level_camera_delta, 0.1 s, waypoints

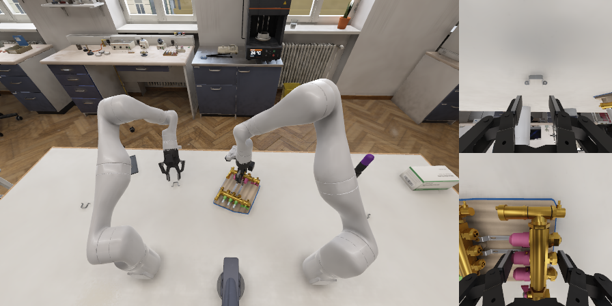R 68 764 547, 1 100 1, 43 -1 90, 69. L -296 768 542, 8 73 -68, 99 0 12, 44. Camera 826, 0 73 68, 100 0 0

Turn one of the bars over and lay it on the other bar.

R500500500499501501516 L501500500500500500500
